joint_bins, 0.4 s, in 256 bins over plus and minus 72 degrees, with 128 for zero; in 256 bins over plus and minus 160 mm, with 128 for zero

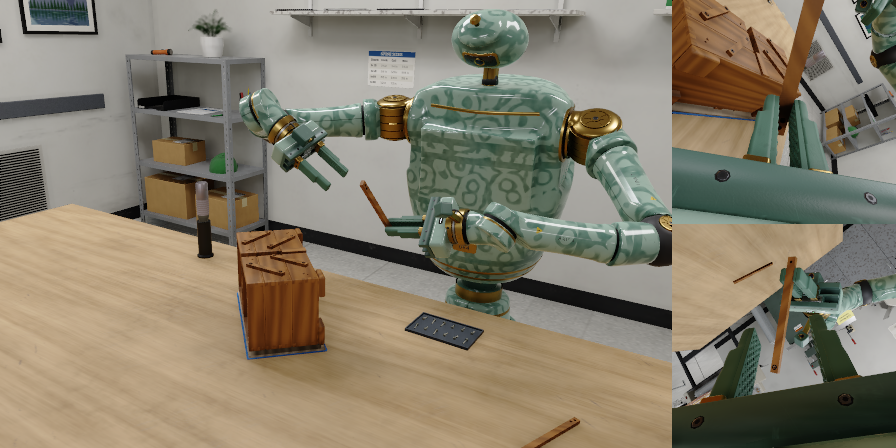R joints 89 58 -67 97 -73 86 123, 489 -172 353, -6 82 -57, -92 18 35, 44. L joints 66 36 -70 107 128 -33 -8, 462 -46 264, 4 -98 -18, -76 -14 63, 11. Torso joints 300. Base. Camera 1435 420 626, -81 -50 -32, -53 85 2

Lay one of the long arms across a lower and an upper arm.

117 136 136 144 153 100 142 94 99 106 160 125 146 120 88 0 128 128 128 128
